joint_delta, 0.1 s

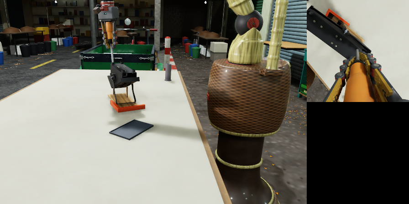R joints -1 29 17 72 0 66 116, 707 11 272, -6 0 -100, 91 -42 -5, 25. Torso joints 215. Base. Camera 454 1289 400, 3 -95 -31, -100 -3 1

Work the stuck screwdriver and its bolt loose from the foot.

R504505496494512512491481 B500500500
